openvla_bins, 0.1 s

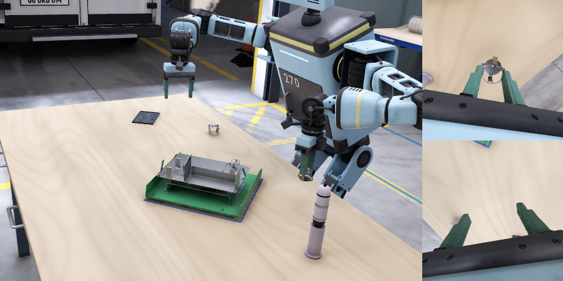R -125 -174 1839, -6 92 38, -96 5 -28, 83. L 298 88 1507, -6 92 38, 60 -27 75, 35. Base. Camera 1546, 6 -92 -39

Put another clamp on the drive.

135 117 141 127 147 136 193 115 119 133 128 117 123 61 128 128 128
